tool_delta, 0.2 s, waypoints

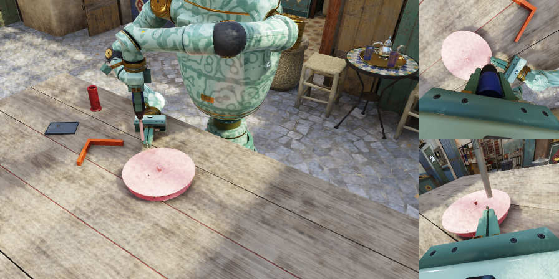R -206 772 1016, 0 19 -98, -100 0 0, 2. L -216 601 995, -1 100 -1, -16 1 99, 37. Base. Camera 836, 1 60 80, 100 -1 0

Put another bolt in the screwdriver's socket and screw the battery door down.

R500500500500500500498 L497502501500500500463
